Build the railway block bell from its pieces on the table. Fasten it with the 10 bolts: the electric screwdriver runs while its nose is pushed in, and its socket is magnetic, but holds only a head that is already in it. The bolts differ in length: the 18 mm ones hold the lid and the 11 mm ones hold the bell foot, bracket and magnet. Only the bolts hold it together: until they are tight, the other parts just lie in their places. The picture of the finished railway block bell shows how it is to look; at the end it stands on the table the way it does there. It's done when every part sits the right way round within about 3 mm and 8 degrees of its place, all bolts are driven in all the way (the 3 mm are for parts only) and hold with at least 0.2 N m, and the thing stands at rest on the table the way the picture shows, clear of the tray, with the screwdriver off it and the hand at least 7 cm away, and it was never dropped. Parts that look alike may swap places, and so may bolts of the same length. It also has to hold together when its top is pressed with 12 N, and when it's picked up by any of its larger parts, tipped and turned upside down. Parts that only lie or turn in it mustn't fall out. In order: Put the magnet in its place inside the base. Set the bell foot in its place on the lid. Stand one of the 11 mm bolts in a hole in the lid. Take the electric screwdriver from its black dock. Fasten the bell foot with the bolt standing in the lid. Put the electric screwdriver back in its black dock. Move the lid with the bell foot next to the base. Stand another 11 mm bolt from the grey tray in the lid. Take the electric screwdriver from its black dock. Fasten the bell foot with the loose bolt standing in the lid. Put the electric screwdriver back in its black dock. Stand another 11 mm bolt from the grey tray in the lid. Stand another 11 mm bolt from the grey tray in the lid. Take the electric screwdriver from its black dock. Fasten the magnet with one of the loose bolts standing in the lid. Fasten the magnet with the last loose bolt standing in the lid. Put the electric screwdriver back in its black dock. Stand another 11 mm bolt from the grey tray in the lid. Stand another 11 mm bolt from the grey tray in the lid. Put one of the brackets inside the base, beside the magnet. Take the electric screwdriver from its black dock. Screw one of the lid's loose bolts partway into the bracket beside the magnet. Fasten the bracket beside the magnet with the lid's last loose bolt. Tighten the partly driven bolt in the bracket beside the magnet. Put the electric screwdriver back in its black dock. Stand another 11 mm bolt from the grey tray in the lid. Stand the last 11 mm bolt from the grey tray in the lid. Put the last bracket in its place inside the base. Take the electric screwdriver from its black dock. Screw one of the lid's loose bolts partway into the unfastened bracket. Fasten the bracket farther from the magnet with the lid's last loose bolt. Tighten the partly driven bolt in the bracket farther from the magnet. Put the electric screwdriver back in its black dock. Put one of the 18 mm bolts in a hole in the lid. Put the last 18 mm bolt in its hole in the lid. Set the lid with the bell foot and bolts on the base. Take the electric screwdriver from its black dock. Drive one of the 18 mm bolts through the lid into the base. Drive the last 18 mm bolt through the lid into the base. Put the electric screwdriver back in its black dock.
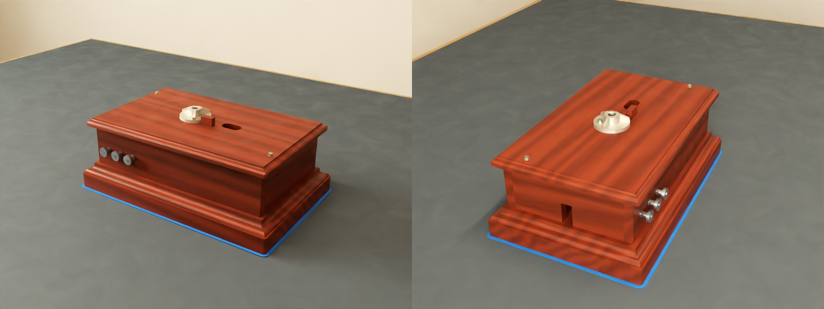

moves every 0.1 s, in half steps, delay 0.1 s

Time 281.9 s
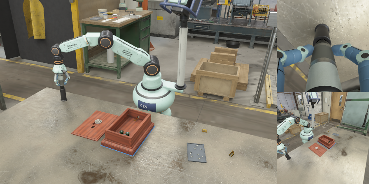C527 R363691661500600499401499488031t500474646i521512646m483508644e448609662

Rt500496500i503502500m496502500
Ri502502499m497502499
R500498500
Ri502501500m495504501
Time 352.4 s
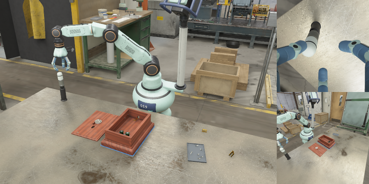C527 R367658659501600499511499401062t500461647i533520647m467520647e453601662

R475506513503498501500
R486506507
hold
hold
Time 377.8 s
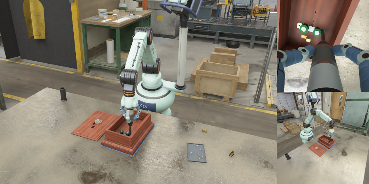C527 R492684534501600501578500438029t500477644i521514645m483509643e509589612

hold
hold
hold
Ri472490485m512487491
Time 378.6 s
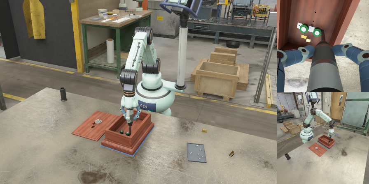C527 R492684534501600501579500438029t500477644i521514645m483509642e509589612

hold
hold
Ri476486486
Rm516490491
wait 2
R500512500
R500506500
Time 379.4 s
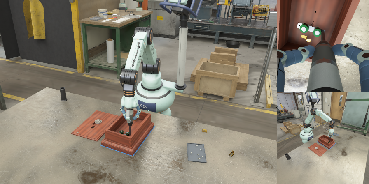C527 R492684534501600501578500438029t500477644i522513645m484509643e509589612

R500500500
R500494500
R500492500
R500490500m516490490
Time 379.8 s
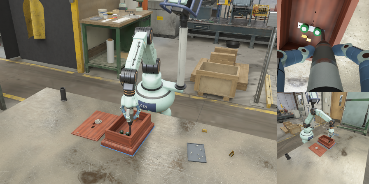C527 R492683534501600501578500438029t500477644i522513645m483509643e510589613

R500488500
R500488500
hold
Rm517491490
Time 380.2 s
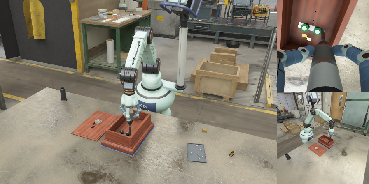C527 R492681534501600501578500438029t500477644i521514645m483509643e510589613

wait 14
Ri477484487
hold
hold
Ri477485486
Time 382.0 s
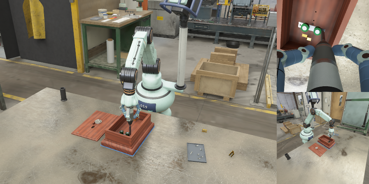C527 R492681534501600501578500438029t500477644i521513646m483509643e510589613

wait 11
Ri477484486
hold
R500496500m518491490
R500480500
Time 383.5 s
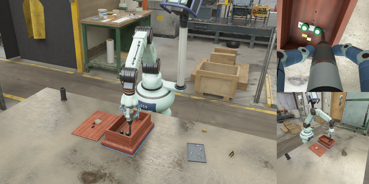C527 R492681534501600501578500438029t500477644i521513646m483509643e510589613

R498458501
R481442507500504500500
R460436514502508499500
R438436515500512500500
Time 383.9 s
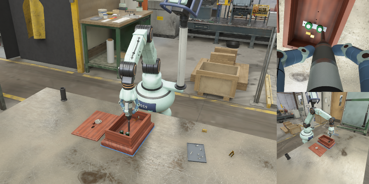C527 R487670535501600501577500436029t500477644i521513646m483509643e509586616

R423440516500514500500
R420448518502514499500
R413454519502514499500
R409462519500514500500
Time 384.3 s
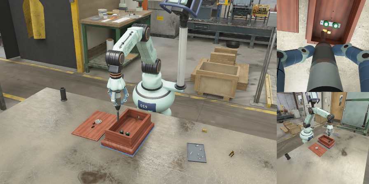C527 R470658539502600501569499428029t500477644i521513646m483509643e503587618

R409470519501516502500
R412482517501516502500t500516493
R410494516500516500500
R411510518500516500500
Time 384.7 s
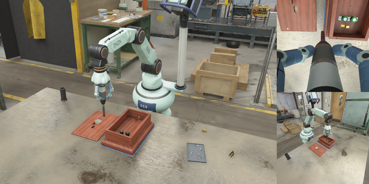C527 R450654543503600501560499420029t500477645i521513646m483509643e494591617

R412522520501518502500
R415536518501516502500
R419548516499516503500
R423556516498514501500
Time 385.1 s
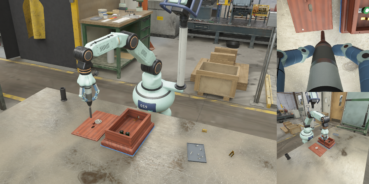C527 R430663547502600501549500413029t500477645i521513646m483509643e484599615

R428556516500512500500
R437554516501512502500
R446552514501512502500
R461544511498508501500
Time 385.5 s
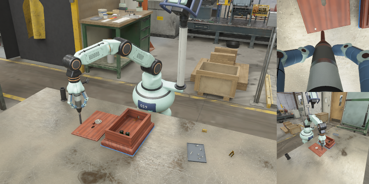C527 R416675551502600501541500409029t500477645i521513646m483509643e475608613

R469542509498506501500
R480532505501506502500
R492522502
R498512501
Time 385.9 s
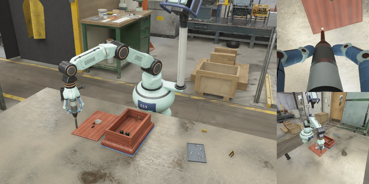C527 R411683552502600501537500407029t500477645i521513646m483509643e472613613

Ri476485486
Rm517490490
hold
Ri477485486
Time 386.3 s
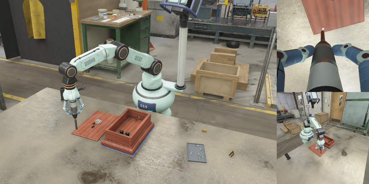C527 R411684552502600501537500407029t500476645i521513645m483509643e472612613

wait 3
R500498500
R498498496
R497498495
hold
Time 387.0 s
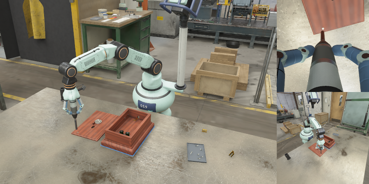C527 R411684552502600501537500407029t500476645i521513645m483509643e471614613

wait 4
Rm518491489
hold
Ri478484486
hold
hold
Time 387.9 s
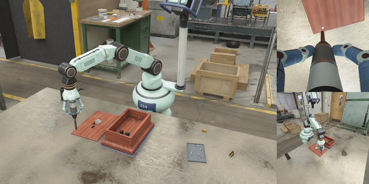C527 R411684551502600501537500407029t500476645i521513645m483509643e471614613

hold
Rt500517492i476486486m517491490
R502504504
R504512504
R505514506
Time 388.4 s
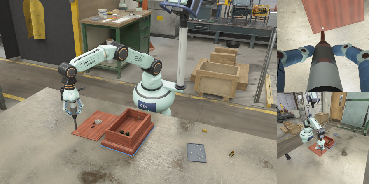C527 R411685552502600501537500407029t500477645i521513645m483509643e471613613

R507514505
R504512504
R503510501
R501506502
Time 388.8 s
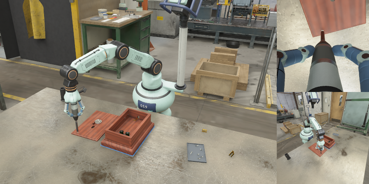C527 R412688553502600501537500407029t500477645i521514645m483509643e472612613

hold
hold
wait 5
R500500500
R502508499
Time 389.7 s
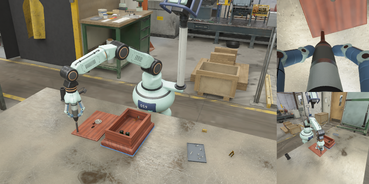C527 R412689553502600501537500407029t500477645i521514645m483509643e472612613

R502514499
R500516500
R500516500
R500510500499500498500
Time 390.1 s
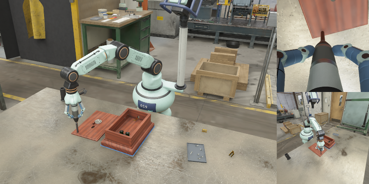C527 R412691553502600501537500407029t500477645i521513645m483509643e472613613

R500510500
hold
hold
hold
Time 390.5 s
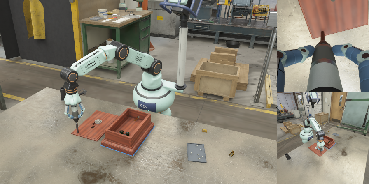C527 R412691553502600501537500407029t500477645i521513645m483509643e472613613

hold
hold
hold
hold
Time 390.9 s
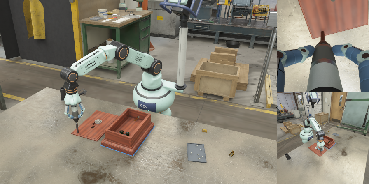C527 R412691553502600501537500407029t500477645i521513645m483509643e472613613

R500504500
R503496501
R502484499
R501474497
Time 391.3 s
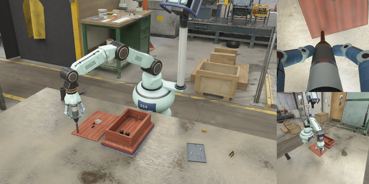C527 R413690553502600501537500407029t500477645i521514645m483509643e472612613

R499468494
R497472495
R496482497
hold
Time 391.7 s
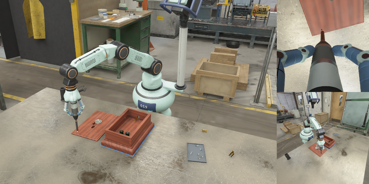C527 R412685552502600501537500407029t500477645i521514645m483509643e472612613

hold
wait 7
Ri477485486
R500492500
R500476500
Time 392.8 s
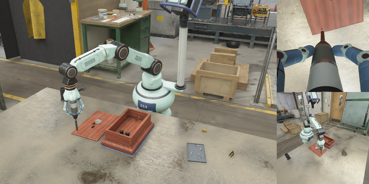C527 R412684552502600500537500407029t500477645i521514645m483509643e472612613

R503458501500496500500
R509436500500492500500
R521422496500490500500
R543420492500486500500
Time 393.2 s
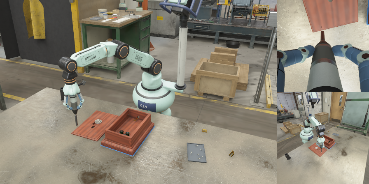C527 R414671551502600500542499409029t500477645i521514645m483509643e473609614

R564430490500482500500
R583444487500482500500
R595460484502482499500
R598474482502480499500
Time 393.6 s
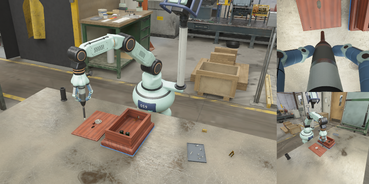C527 R431659548502600501554500416029t500477645i521514645m483509643e485597616

R598488482500480500500
R599498484500480500500
R597504485499482498500
R600512485499482498500
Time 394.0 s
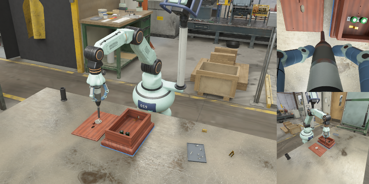C527 R453659544501600501566500425029t500477645i521514645m483509643e497589619

R597520487502482499500
R586530488502482499500
R567538491499484498500
R544544494499488498500
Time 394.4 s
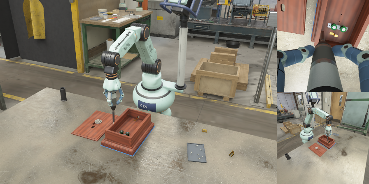C527 R472666542501600501576500435029t500477645i520514645m483509643e504585620

R524542495499492498500i478484486
R510534497
R502524499500498500500
R500510500500498500500
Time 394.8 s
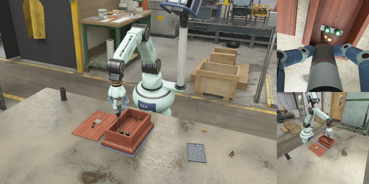C527 R475674541501600501578500438029t500477645i521513645m483509643e505586618

Ri477485486
hold
hold
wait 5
R499502503
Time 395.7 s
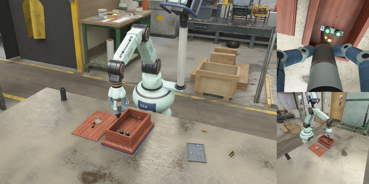C527 R475674541502600501578499438029t500477645i521514645m483509643e505586618

R500510504
R501514506
R499514507
R498512505
